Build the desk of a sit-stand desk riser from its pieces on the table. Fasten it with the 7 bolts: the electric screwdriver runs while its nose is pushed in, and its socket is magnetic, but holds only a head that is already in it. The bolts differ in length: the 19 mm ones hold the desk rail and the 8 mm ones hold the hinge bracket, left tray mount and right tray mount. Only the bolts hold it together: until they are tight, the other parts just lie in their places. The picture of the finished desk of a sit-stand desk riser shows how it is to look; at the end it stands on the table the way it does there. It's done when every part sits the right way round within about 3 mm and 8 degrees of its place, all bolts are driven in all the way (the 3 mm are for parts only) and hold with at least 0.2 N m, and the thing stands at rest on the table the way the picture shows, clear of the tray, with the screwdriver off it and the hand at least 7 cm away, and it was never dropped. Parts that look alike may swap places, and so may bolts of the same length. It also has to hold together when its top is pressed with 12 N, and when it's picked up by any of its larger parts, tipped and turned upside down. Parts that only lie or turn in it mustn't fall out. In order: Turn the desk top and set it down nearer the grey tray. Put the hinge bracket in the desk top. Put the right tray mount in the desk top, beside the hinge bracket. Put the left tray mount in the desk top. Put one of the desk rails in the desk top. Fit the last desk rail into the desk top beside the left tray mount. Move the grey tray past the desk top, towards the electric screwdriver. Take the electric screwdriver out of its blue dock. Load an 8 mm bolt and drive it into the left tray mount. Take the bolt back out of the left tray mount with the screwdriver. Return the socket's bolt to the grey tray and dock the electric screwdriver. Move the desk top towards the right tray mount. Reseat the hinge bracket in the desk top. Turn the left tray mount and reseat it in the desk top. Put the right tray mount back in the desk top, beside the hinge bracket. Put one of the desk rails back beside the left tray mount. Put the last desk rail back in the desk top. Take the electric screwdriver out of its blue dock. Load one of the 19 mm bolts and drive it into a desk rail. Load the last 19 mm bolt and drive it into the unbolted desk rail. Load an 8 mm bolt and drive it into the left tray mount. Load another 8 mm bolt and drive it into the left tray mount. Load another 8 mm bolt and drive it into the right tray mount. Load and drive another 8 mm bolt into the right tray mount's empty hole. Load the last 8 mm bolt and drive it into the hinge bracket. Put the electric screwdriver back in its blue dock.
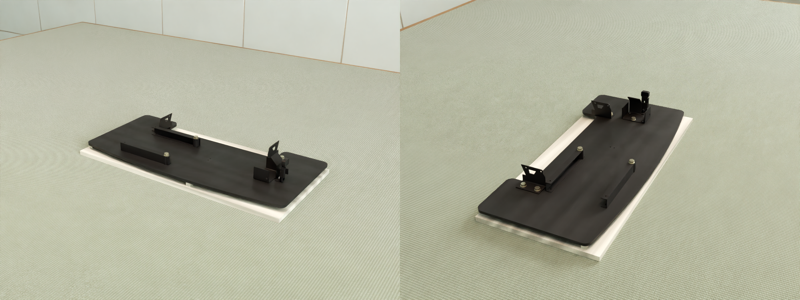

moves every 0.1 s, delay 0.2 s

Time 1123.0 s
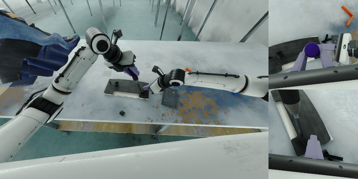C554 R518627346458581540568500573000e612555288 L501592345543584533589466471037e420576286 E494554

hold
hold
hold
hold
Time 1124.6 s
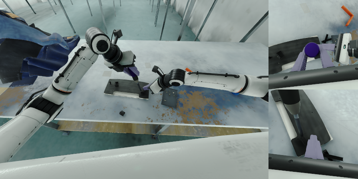C554 R518627346458581540568500573000e612555288 L501592344543584533589466471037e420576286 E494554

hold
hold
hold
hold
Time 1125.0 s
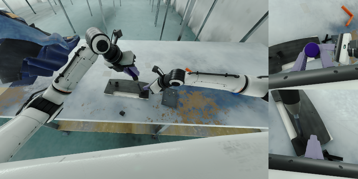C554 R518627346458581540568500573000e612555288 L501592344543584533589466471037e420576286 E494554

hold
hold
hold
hold
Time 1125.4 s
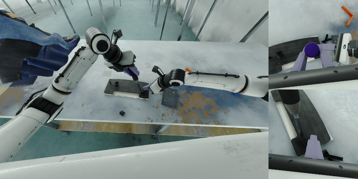C554 R518627346458581540568500573000e612555288 L501592344543584533589466471037e420576286 E494554

hold
hold
hold
hold
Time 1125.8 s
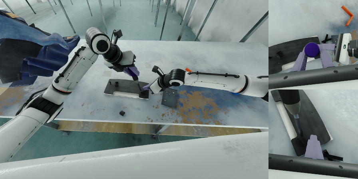C554 R518627346458581540568500573000e612555288 L501592344543584533589466471037e420576286 E494554

hold
hold
hold
hold
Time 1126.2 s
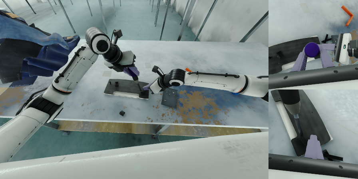C554 R518627346458581540568500573000e612555288 L501592344543584533589466471037e420576286 E494554

hold
hold
hold
hold
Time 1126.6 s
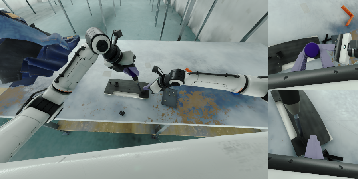C554 R518627346458581540568500573000e612555288 L501592344543584533589466471037e420576286 E494554

hold
hold
hold
hold
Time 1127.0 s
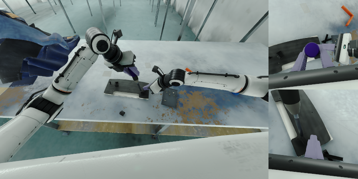C554 R518627346458581540568500573000e612555288 L501592344543584533589466471037e420576286 E494554

hold
hold
hold
hold
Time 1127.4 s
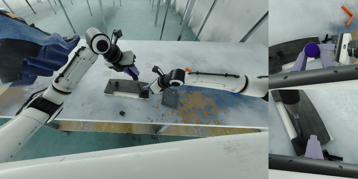C554 R518627346458581540568500573000e612555288 L501592344543584533589466471037e420576286 E494554

hold
hold
hold
hold
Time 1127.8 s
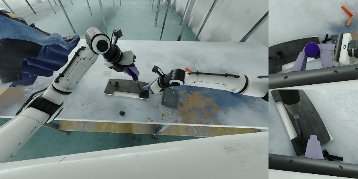C554 R518627346458581540568500573000e612555288 L501592344543584533589466471037e420576286 E494554

hold
hold
hold
hold
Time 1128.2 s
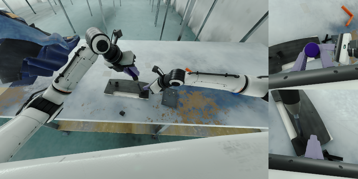C554 R518627346458581540568500573000e612555288 L501592344543584533589466471037e420576286 E494554

hold
hold
hold
hold
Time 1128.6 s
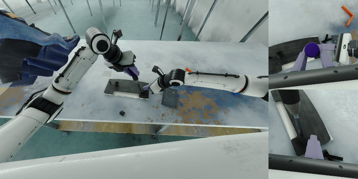C554 R518627346458581540568500573000e612555288 L501592344543584533589466471037e420576286 E494554

hold
hold
hold
hold
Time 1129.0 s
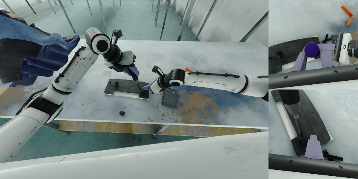C554 R518627346458581540568500573000e612555288 L501592344543584533589466471037e420576286 E494554

hold
hold
hold
hold
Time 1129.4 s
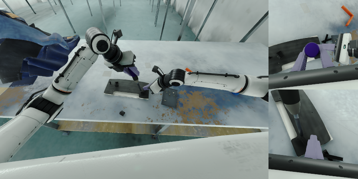C554 R518627346458581540568500573000e612555288 L501592344543584533589466471037e420576286 E494554

hold
hold
hold
hold
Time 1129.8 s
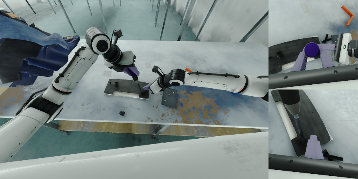C554 R518627346458581540568500573000e612555288 L501592344543584533589466471037e420576286 E494554

hold
hold
hold
hold
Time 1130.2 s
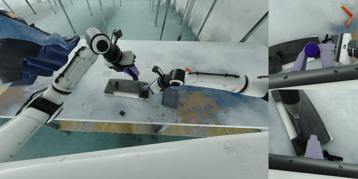C554 R518627346458581540568500573000e612555288 L501592344543584533589466471037e420576286 E494554

hold
hold
hold
hold
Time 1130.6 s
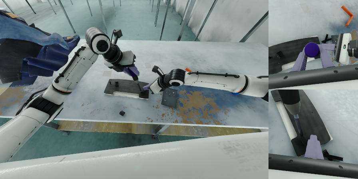C554 R518627346458581540568500573000e612555288 L501592344543584533589466471037e420576286 E494554

hold
hold
hold
hold
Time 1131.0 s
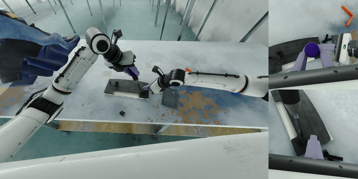C554 R518627346458581540568500573000e612555288 L501592344543584533589466471037e420576286 E494554

hold
hold
hold
hold
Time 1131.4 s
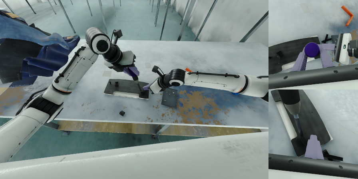C554 R518627346458581540568500573000e612555288 L501592344543584533589466471037e420576286 E494554

hold
hold
hold
hold
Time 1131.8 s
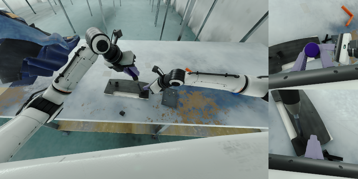C554 R518627346458581540568500573000e612555288 L501592344543584533589466471037e420576286 E494554

hold
hold
hold
hold
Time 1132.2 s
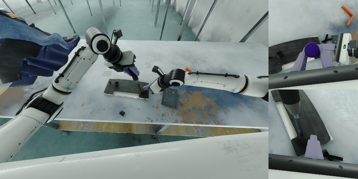C554 R518627346458581540568500573000e612555288 L501592344543584533589466471037e420576286 E494554

hold
hold
hold
hold
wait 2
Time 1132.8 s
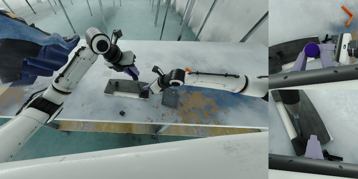C554 R518627346458581540568500573000e612555288 L501592344543584533589466471037e420576286 E494554

hold
hold
hold
hold
hold
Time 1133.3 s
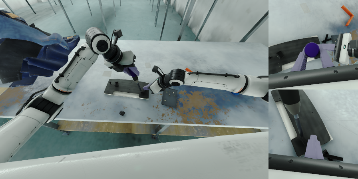C554 R518627346458581540568500573000e612555288 L501592344543584533589466471037e420576286 E494554

hold
hold
hold
hold
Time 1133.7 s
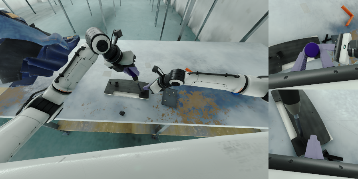C554 R518627346458581540568500573000e612555288 L501592344543584533589466471037e420576286 E494554

hold
hold
hold
hold
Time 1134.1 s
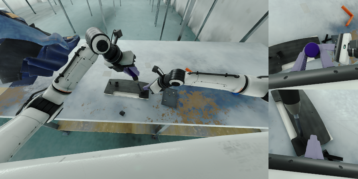C554 R518627346458581540568500573000e612555288 L501592344543584533589466471037e420576286 E494554

hold
hold
hold
hold
hold
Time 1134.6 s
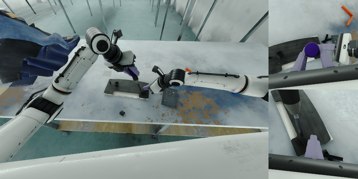C554 R518627346458581540568500573000e612555288 L501592344543584533589466471037e420576286 E494554

hold
hold
hold
hold
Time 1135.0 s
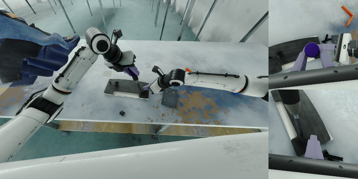C554 R518627346458581540568500573000e612555288 L501592344543584533589466470037e420576286 E494554

hold
hold
hold
hold
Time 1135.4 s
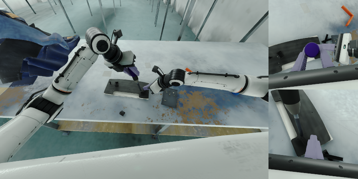C554 R518627346458581540568500573000e612555288 L501592344543584533589466471037e420576286 E494554

hold
hold
hold
hold
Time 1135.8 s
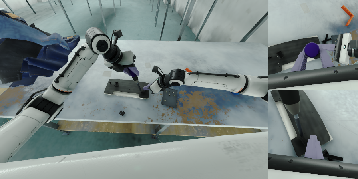C554 R518627346458581540568500573000e612555288 L501592344543584533589466471037e420576286 E494554

hold
hold
hold
hold
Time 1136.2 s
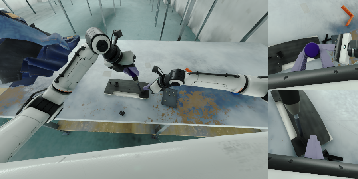C554 R518627346458581540568500573000e612555288 L501592344543584533589466471037e420576286 E494554

hold
hold
hold
hold
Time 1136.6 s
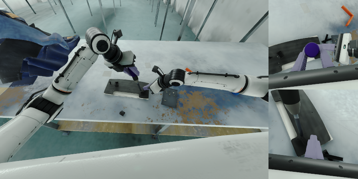C554 R518627346458581540568500573000e612555288 L501592344543584533589466471037e420576286 E494554

hold
hold
hold
hold
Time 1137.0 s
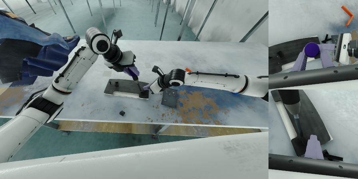C554 R518627346458581540568500573000e612555288 L501592344543584533589466471037e420576286 E494554

hold
hold
hold
hold
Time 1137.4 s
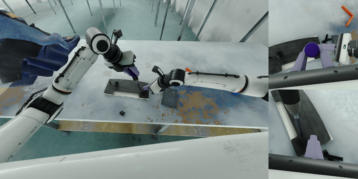C554 R518627346458581540568500573000e612555288 L501592344543584533589466471037e420576286 E494554

hold
hold
hold
hold
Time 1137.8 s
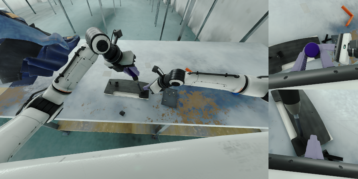C554 R518627346458581540568500573000e612555288 L501592344543584533589466471037e420576286 E494554

hold
hold
hold
hold
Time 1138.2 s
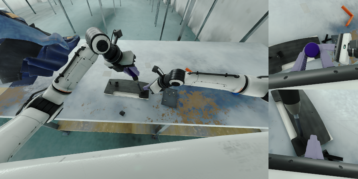C554 R518627346458581540568500573000e612555288 L501592344543584533589466471037e420576286 E494554

hold
hold
hold
hold
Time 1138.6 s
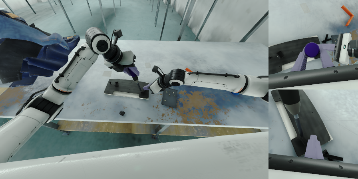C554 R518627346458581540568500573000e612555288 L501592344543584533589466471037e420576286 E494554

hold
hold
hold
hold
